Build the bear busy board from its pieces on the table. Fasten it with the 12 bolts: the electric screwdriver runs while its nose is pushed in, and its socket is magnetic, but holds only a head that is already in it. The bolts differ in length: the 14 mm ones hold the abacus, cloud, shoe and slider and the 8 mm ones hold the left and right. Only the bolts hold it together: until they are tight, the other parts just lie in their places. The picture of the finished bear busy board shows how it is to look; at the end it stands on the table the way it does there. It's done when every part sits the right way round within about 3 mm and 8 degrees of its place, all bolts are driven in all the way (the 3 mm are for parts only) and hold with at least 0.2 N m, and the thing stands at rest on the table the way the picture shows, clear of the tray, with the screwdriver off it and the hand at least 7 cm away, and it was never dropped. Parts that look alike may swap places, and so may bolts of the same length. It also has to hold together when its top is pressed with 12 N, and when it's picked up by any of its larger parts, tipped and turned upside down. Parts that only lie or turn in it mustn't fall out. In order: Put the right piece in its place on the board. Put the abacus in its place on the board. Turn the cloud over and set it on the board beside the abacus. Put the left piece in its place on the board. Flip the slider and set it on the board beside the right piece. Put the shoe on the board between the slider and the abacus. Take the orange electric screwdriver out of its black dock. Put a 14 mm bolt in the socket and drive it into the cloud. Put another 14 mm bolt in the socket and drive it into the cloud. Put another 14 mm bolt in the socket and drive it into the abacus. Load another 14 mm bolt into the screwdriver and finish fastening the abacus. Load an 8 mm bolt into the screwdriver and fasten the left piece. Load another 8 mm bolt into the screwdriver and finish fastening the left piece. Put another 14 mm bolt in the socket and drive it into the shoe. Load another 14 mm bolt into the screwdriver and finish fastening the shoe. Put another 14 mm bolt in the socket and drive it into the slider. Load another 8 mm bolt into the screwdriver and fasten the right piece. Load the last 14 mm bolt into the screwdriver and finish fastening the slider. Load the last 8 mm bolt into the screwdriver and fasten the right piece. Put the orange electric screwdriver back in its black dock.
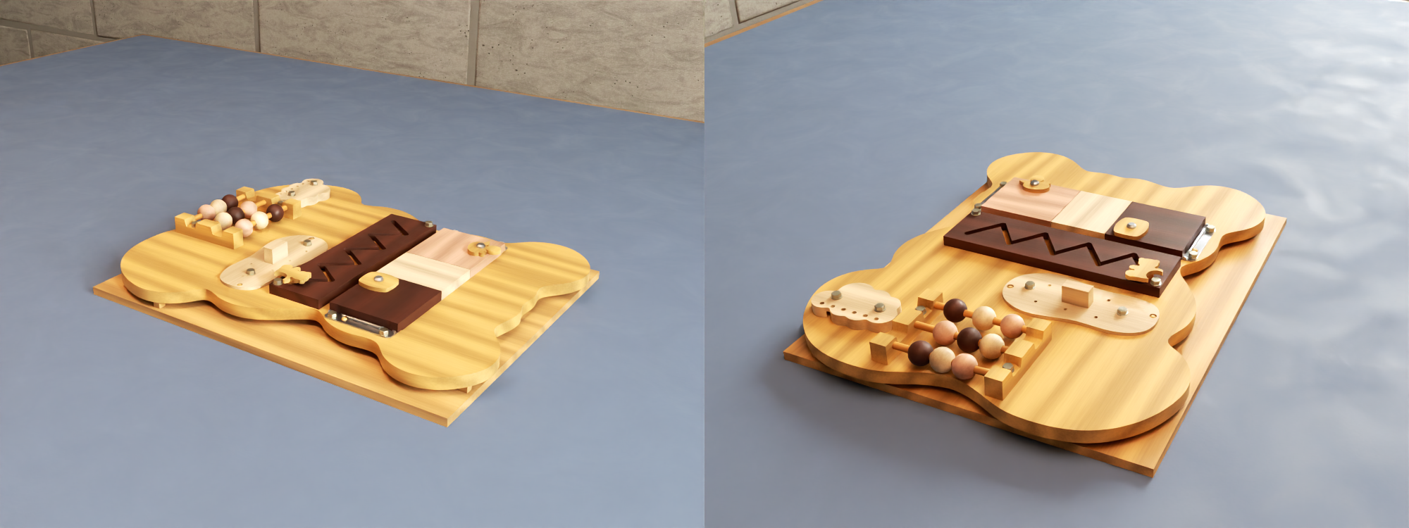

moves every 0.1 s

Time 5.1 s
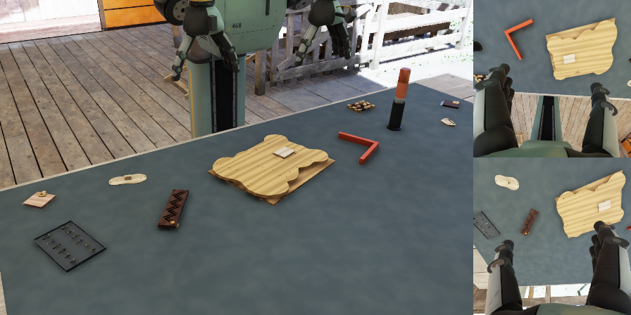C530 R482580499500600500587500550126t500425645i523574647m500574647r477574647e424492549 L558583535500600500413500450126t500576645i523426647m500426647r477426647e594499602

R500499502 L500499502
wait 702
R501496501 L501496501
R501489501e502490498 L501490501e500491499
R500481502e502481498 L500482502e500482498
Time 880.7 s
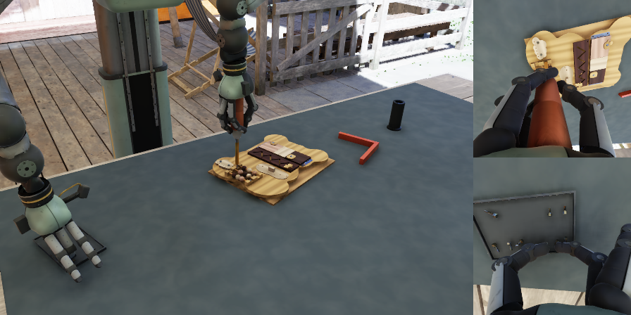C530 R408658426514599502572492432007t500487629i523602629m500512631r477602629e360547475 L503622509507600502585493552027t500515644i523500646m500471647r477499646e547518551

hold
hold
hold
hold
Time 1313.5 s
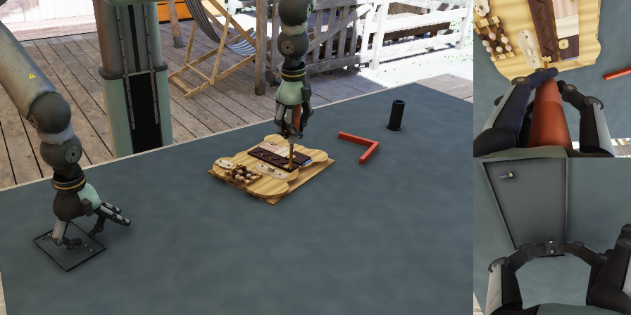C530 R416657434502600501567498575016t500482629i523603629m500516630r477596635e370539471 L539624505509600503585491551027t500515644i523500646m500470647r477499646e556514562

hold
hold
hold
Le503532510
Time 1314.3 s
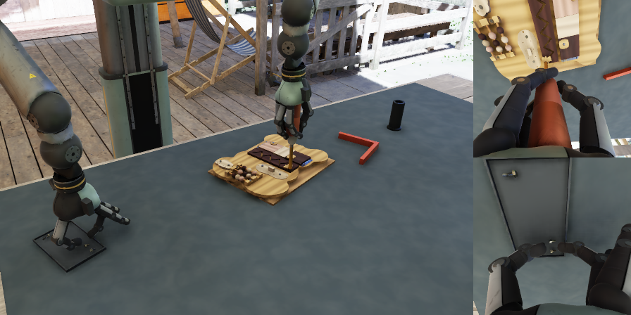C530 R416656434501600502560498580016t500482629i523603629m500516630r477596635e370539471 L539624505509600503585491551027t500515644i523500646m500470647r477499646e557521565

R500499501499472500500 L500503502
R500499502499466500500
R499499502500463500500 L500503502
R500498501500462500500
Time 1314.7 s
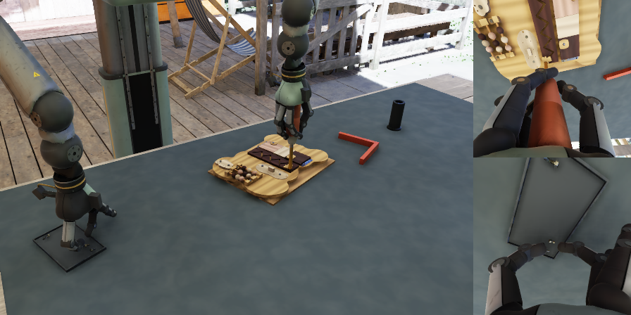C530 R416656434501600502513498599016t500482629i523603629m500516630r477596635e371536470 L539624505509600503585491551027t500515644i523500646m500470647r477499646e557521565

R500499502499466501500 L500504501
R499499502500471500500
R499499502500480500500
hold
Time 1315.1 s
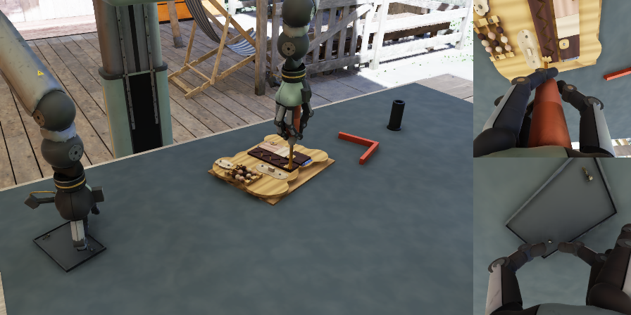C530 R416656435500600501476499597016t500482629i523603629m500516630r477596635e373534469 L539625505509600503585491551027t500515644i523500646m500470647r477499646e557522565

R500499501500498500500
hold
L500503502
L500504502
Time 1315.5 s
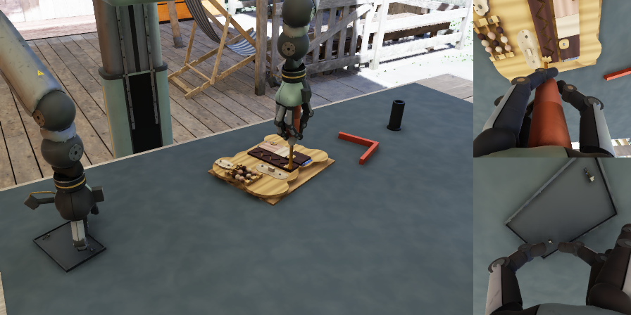C530 R416656435500600501475499597016t500482629i523603629m500516630r477596635e373534469 L539625505509600503585491551027t500515644i523500646m500470647r477499646e557522565

hold
hold
R500502501
R500506501
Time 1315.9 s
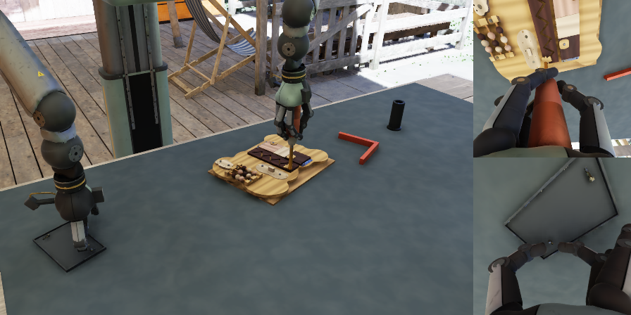C530 R416657435500600501475499597016t500482629i523603629m500516630r477596635e373534469 L539625505509600503585491551027t500515644i523500646m500470647r477499646e557522565

R501507501500501500500
R501505501
R500504501
R500505501 L499504502
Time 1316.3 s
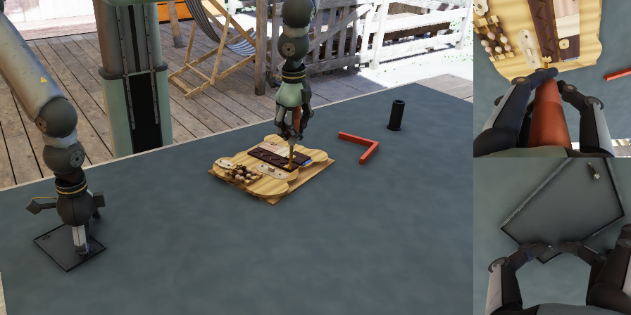C530 R416660435500600502476498597016t500482629i523603629m500516630r477596635e374536469 L539625505508600503585491551027t500515644i523500646m500470647r477499646e557522565

R500504501
R500502501r500505496
R500502503
R499502504m500500501r500505495
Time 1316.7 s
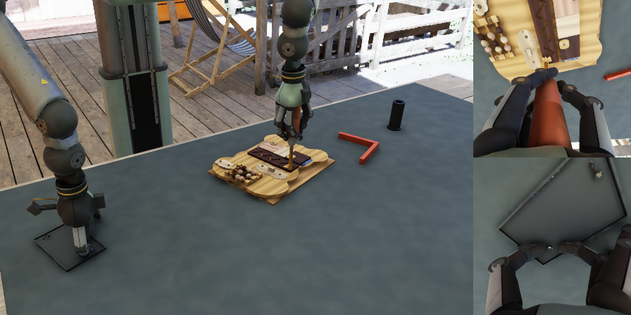C530 R416661435500600501476499597015t500483628i523603629m500515630r477599632e375537470 L539625505509600503585491551027t500515644i523500646m500470646r477499646e557522565

R498502506t500499501r500504496
R498502507t500499502r500504497
R498502507m500502502
R498502506 L500504501
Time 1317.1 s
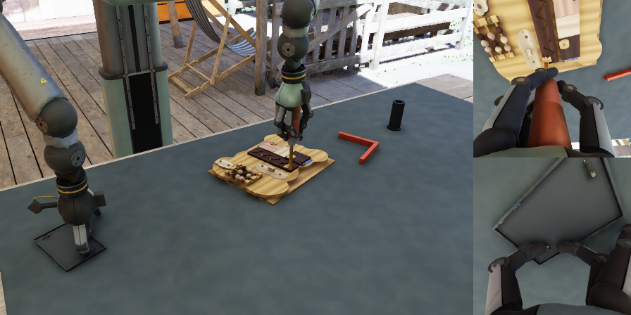C530 R416660436500600501476499597014t500482628i523603629m500514630r477602630e373536470 L539625505509600503585491551027t500515644i523500646m500470646r477499646e557522565

R497502506
R497502507t500500502m500503502
R498503507
R498503507m500504502
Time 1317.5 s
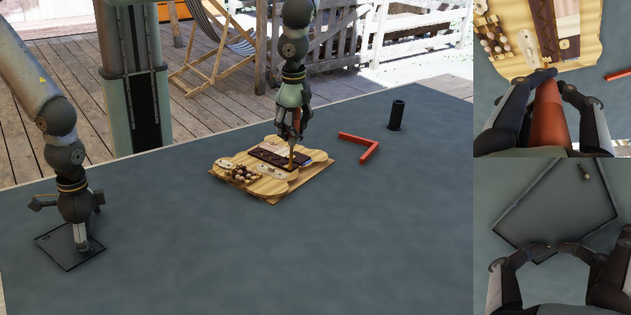C530 R415660437500600501476499597014t500482629i523603629m500514630r477603629e372536470 L539626505509600503585491552027t500515644i523500646m500470646r477499646e557522565

Rm500505502 Li500501500r500499501
R499503505
Rm500506503
Rm500506503 Lr500501499
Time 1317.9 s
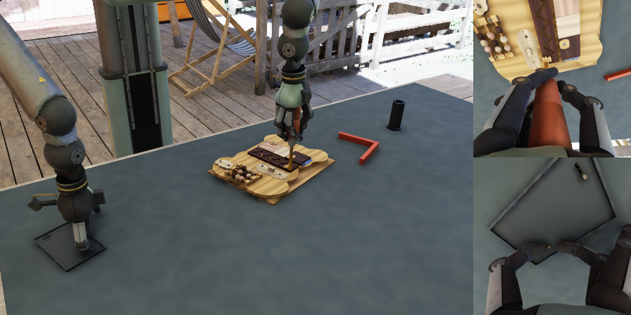C530 R415660438500600501476499597014t500482629i523603629m500514630r477603629e372536470 L539626505509600503585491551027t500515644i523500646m500470647r477499646e557522565

Rm500507503e496517507
hold
Lr500499500
Rm500507504 L500504502
hold
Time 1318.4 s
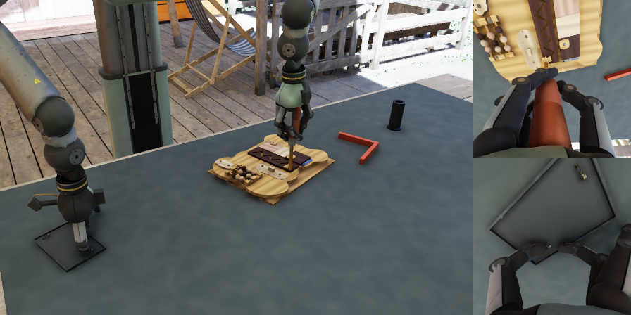C530 R415660438500600501476499597014t500483629i523603629m500515630r477603629e370539471 L539626505509600503585491551027t500515644i523500646m500470646r477499646e556522565

Rm500507504
R499502504t500502500m500503502
R499496504500500501500t500501499m500501501
R500490503501503501500t500502499i500498502m500499500r500497503
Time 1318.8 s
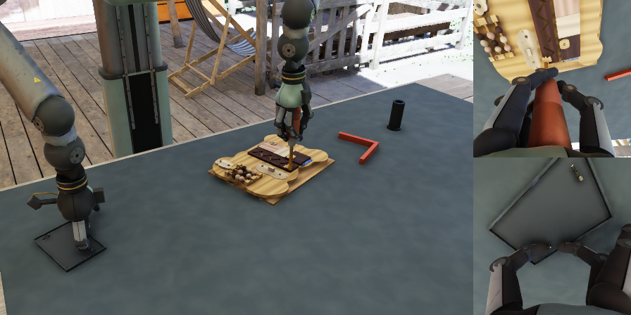C530 R415659439499600502477498597014t500484629i523603629m500515630r477603629e369539471 L539626505509600503585491551027t500515644i523500646m500470646r477499646e557522565

R503489500503515503500i500496503m500498499r500494505
R503492497506528506500i500496504r500494505
R500501502499493499500i500496503
Rt500501500i500495504m500499500r500496503
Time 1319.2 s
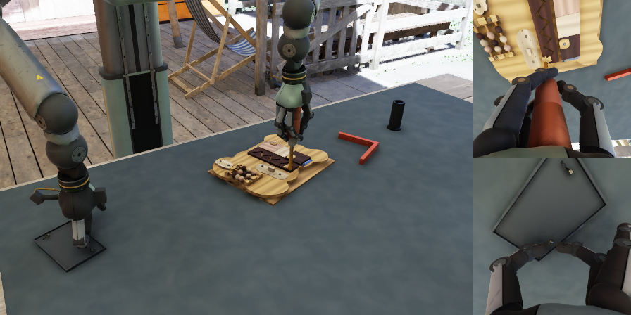C530 R415658439498600503481496598011t500484629i523598633m500513629r477597634e371539471 L540626505508600503585491551027t500515644i523500646m500470646r477499646e557522565

Ri500496503r500496503 Lr500501500
Ri500496503m500499500
Rt500501499i500497502m500499500
Rm500499500
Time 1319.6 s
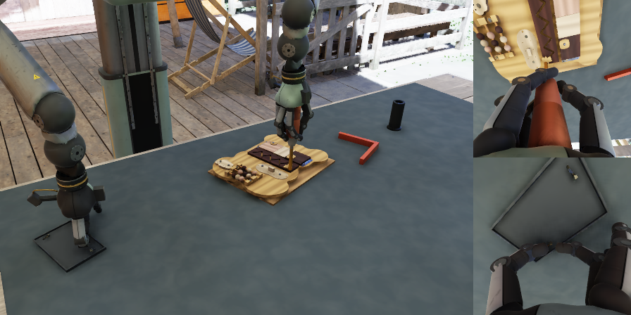C530 R415658439499600503480497598010t500485628i523594636m500513629r477594636e369539471 L539626505509600503585491551027t500515644i523500646m500470646r477499646e557522565

R500499501r500499501
Rt500501500m500499500
hold
Rt500501500
R501499500500505501500t500501500m500499500
R503497498503517503500t500501500r500500499
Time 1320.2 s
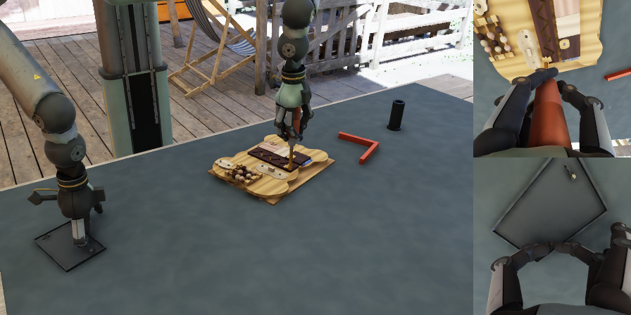C530 R415658438498600503486496599007t500486628i523593637m500511629r477593637e370539471 L539626505509600503585491551027t500515644i523500646m500470646r477499646e557522565

R504495496506528505500
R504494495506532507500t500500501i500510492m500501501r500510492
R503495496504526507500r500509493 L500504502
R502497498502515504500
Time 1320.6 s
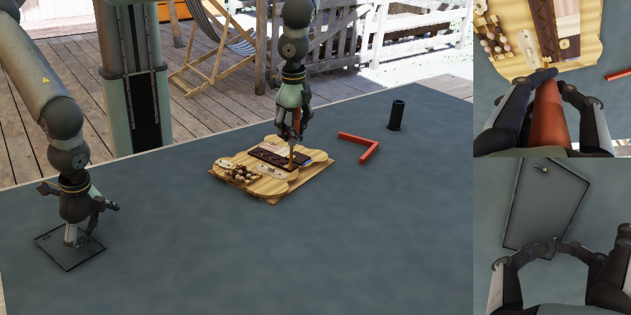C530 R417656436493599513527489596007t500486629i523601631m500512630r477600631e380542471 L540626505508600503585491551027t500515644i523500646m500470646r477499646e557522565

Rr500503497
Ri500501499 L499504502
hold
hold
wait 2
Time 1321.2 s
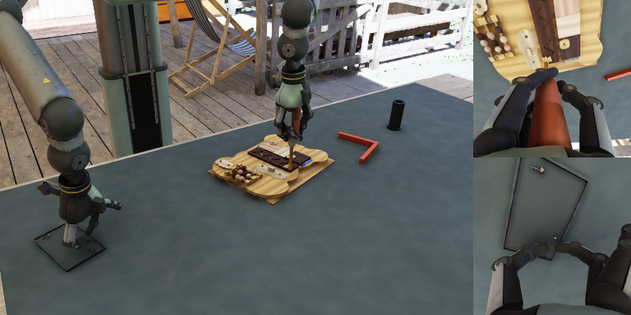C530 R416656436493599513529489595008t500486629i523603629m500512630r477602629e381542471 L539626505509600503585491551027t500515644i523500646m500470646r477499646e557522565

hold
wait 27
R500500501t500498500m500502501
R499505502501502501500t500497500m500503501
R498512503501505501500m500503500
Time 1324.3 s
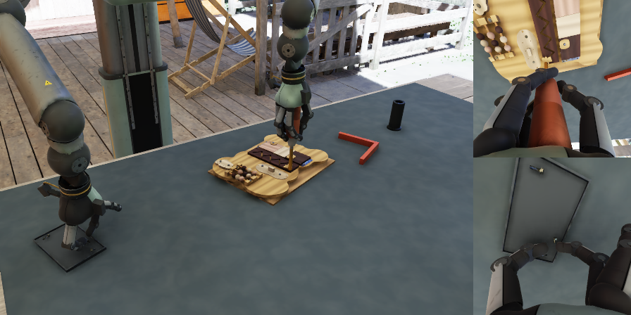C530 R416658436492599514531489594011t500485629i523603629m500514631r477602629e383543472 L539626505509600503585491551027t500515644i523500646m500470646r477499646e557522565

R499514503m500502500
R499512501
R500510501
R501508502500500500500
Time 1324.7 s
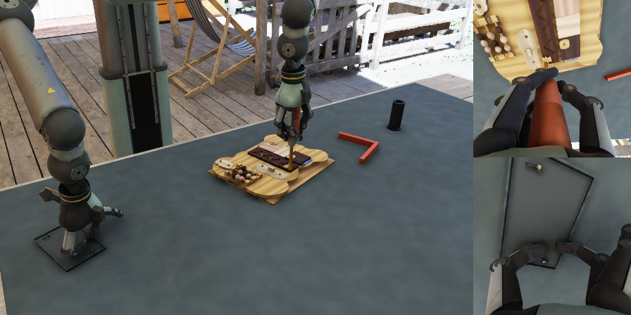C530 R416661436493599514533489594010t500486626i523603629m500514629r477602629e386545473 L539626505509600503585491551027t500515644i523500646m500470646r477499646e556522565

R501507503t500497504
Rt500496505m500502503
hold
R501506503t500495506
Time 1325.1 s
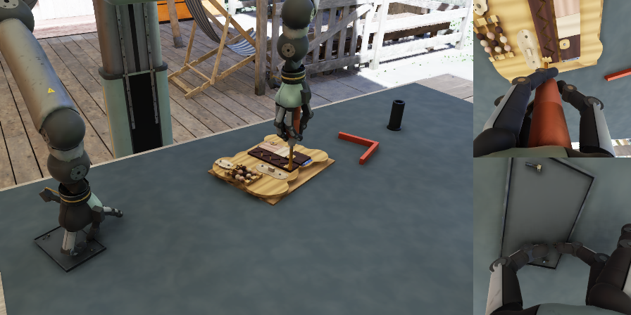C530 R416661436493599514533489594010t500486626i523603629m500514629r477602629e385545473 L539626505509600503585491551027t500515644i523500646m500470646r477499646e556522565

Rt500494506m500503504
R501505503t500496505m500502503
Rt500498503m500500501
R501506503t500500501i500497503m500497499r500498502
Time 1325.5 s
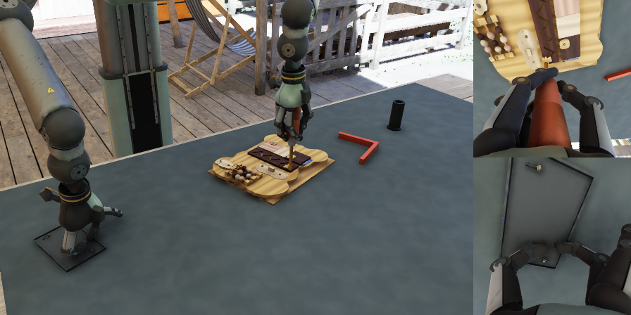C530 R416660436493599514533489594009t500486626i523603629m500513629r477602629e385545473 L539626505509600503585491551027t500515644i523500646m500470646r477499646e556522565

Rt500502501i500494505m500495498r500495504
R501505504t500502501r500494505
Ri500494505m500497499r500494505
R500504504t500501502i500494505m500497500r500494505
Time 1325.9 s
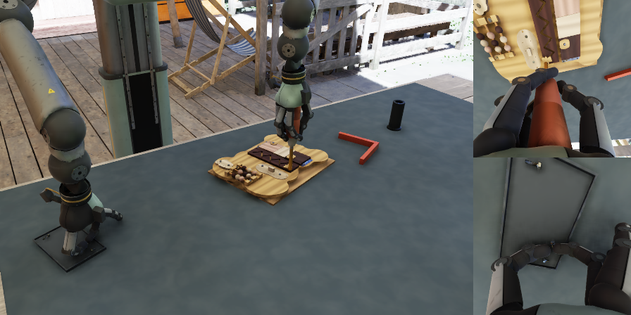C530 R416661436493599513534490594002t500489625i523596634m500509628r477596634e385545473 L539626505509600503585491551027t500515644i523500646m500470646r477499646e556522565

R500505504t500501502i500493505m500498500r500493505
Rt500501502i500493505m500498500r500493504
R500505505t500501502i500493504m500498500r500493504
R500506505t500501502i500493504r500493504
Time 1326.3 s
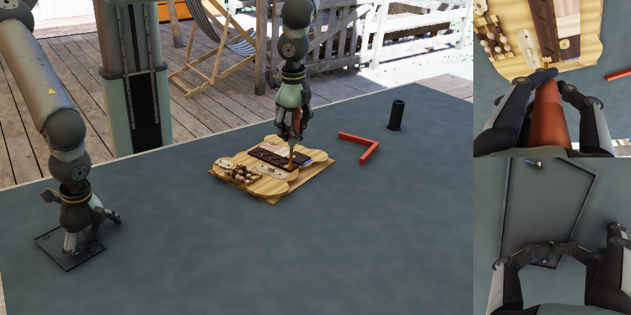C530 R416661436493599513533490594000t500490625i523588640m500506627r477590638e385546473 L539626505509600503585491551027t500515644i523500646m500470646r477499646e556522565

Rt500501502r500493504
Ri500494503m500498500
Ri500495503
Rt500501502i500495502
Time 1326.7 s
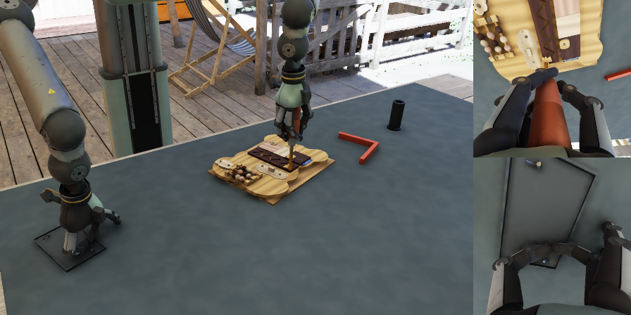C530 R416661436493599514533489594000t500490625i523583643m500506628r477589639e386546473 L539626505509600503585491551027t500515644i523500646m500470646r477499646e556522565

Rt500502502i500496502e505512506
Rr500494503
Ri500496502
hold
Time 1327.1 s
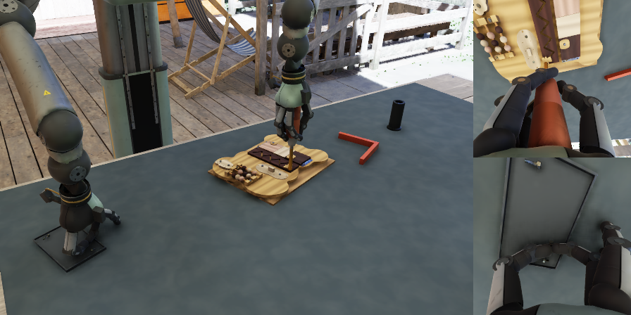C530 R416661436493599514533489594000t500491625i523581644m500506628r477587639e385547474 L539626505509600503585491551027t500515644i523500646m500470646r477499646e557522565

R499504504
R499502503
R499498502m500497499
R499494502t500502501
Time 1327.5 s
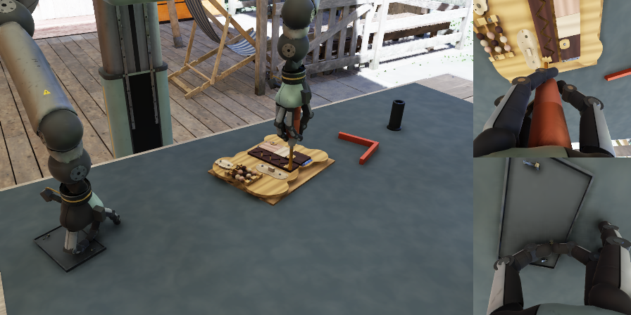C530 R416660436493599515533489594000t500491627i523579645m500506629r477585641e385547474 L539626505509600503585491551027t500515644i523500646m500470646r477499646e557522565

R499489502m500496498r500497502
R500485502t500503499r500497502
R500488502t500503499m500496498r500497502
Rr500496502
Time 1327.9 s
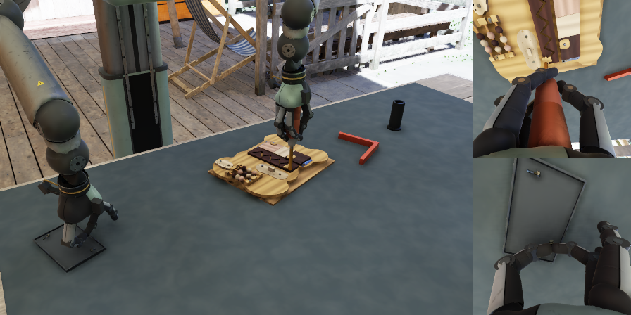C530 R416656437492599514533489594000t500491627i523578645m500506629r477581643e381545472 L539626505509600503585491551027t500515644i523500646m500470646r477499646e557522565

Rr500496502
Rm500495498
R500499501
Rt500503499
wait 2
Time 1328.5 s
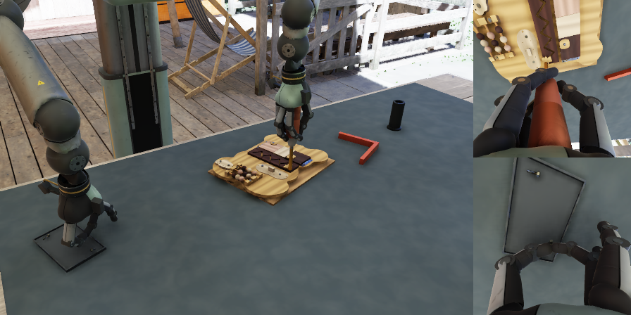C530 R416656436492599514533489594000t500492628i523578645m500506630r477578645e381545472 L539626505509600503585491551027t500515644i523500646m500470646r477499646e557522565

Rt500504498m500495497
hold
hold
hold
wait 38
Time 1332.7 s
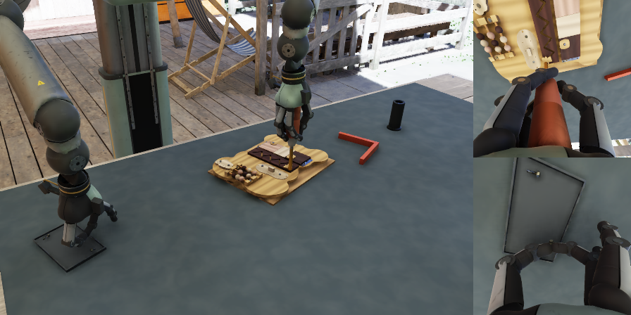C530 R416656436492599514533489594000t500492628i523578645m500506630r477578645e381545472 L539626505509600503585491551027t500515644i523500646m500470646r477499646e557522565

hold
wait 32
R500495501 L500501502
R499485501 L499496502
R499477501500503500500 L499490502
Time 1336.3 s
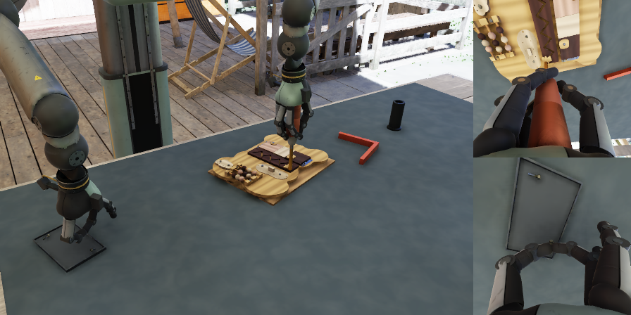C530 R416652436492599514534489593000t500492628i523578645m500506630r477578645e379543472 L539624505509600503585491551027t500515644i523500646m500470647r477499646e557522565

R498476502500507499500 L499482502e501485498
R497478503501513498500 L498471501e501473496
R498483503502520496500 L494464500499500501500e500466495
R499488504504526496500e487501502 L486466496498500502500e497466493
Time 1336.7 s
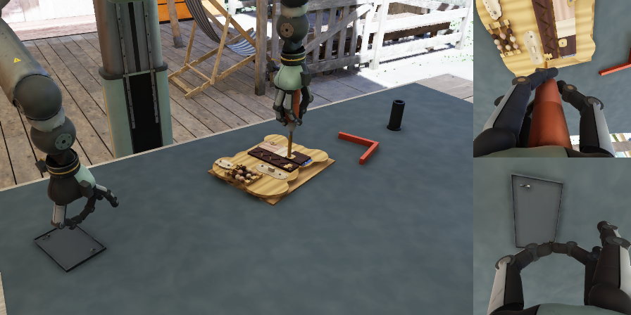C530 R416643437500599517555485582000t500492628i523578645m500506630r477578645e371539472 L537612505508600502585492552027t500515644i523500646m500470647r477499646e558511565

R500492504505530496500 L476478488497500505500
R500495503507533496500e488502501 L467489482496500507500e492496488
R502493502508534496500 L460491478495500509500
R501494503509533497500 L456495479495500510500
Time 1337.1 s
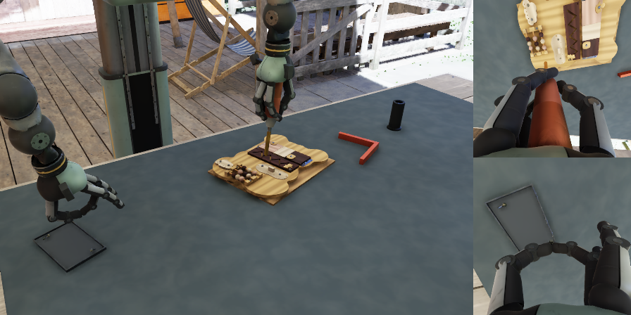C530 R416641438516596524586475544000t500492628i523578645m500506630r477578645e364540473 L522608496497600496586505552027t500515644i523500646m500470647r477499646e555506561

R500494504510532497500e492500502 L456496479494500510500
R500494504512532498500 L455496478493500510500
R501494504513532498500 L454497477493500510500
R501495504514532499500 L454498476494500510500
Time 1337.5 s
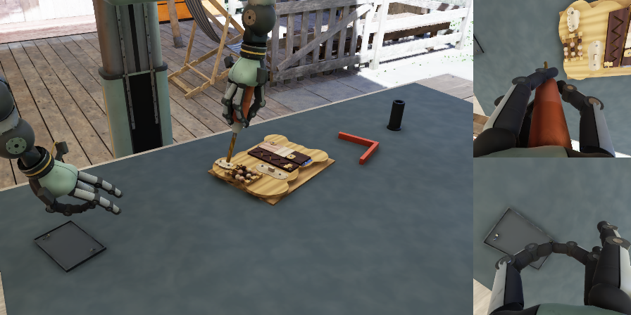C530 R417639439532590529595469494000t500492628i523578645m500506630r477578645e359541474 L501607486482598487584522550027t500515644i523500646m500470647r477499646e551511556

R500495504515531499500 L456498477494500509500e486510485
R500495504517530499500e499505502 L455498477494500510500
R500495504518529500500m500495498 L456498478494500510500e486513486
R500495505519528500500e500506501 L456499479494500510500
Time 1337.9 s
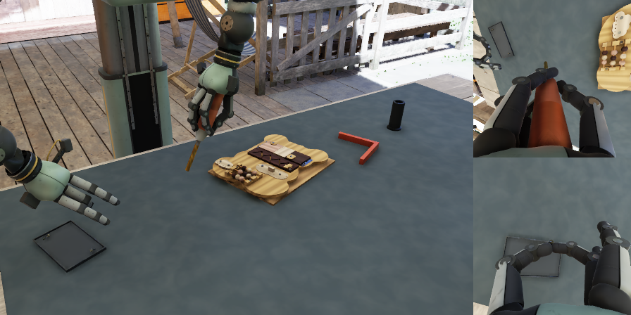C530 R417637440547582534580477445000t500492628i523578645m500506630r477578645e357544476 L481607475468593480579538548027t500515644i523500646m500470647r477499646e545517550

R500494505520528500500e503500500 L457497478493500510500
R501495504520526501500m500495497 L457500479493500509500
R501496504518522501500e506502499 L456500478493500509500
R500497504514515500500 L456498478494500510500
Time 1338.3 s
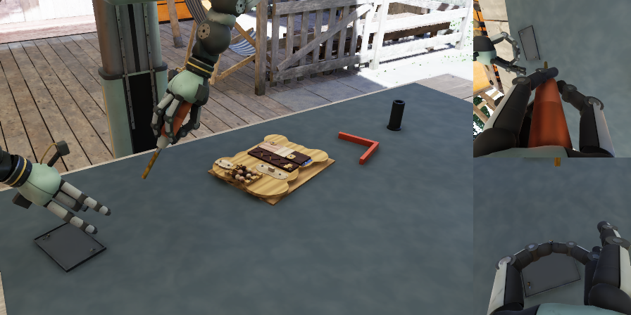C530 R418635441559572536555497417000t500492628i523578645m500506630r477578645e357544477 L461607465455585472573553544027t500515644i523500646m500470647r477499646e537523544

R499497502507507500500 L456496478494499510500
R501498503502502500500 L460498480494500508500
L469504485496500506500
L477509489497500504500
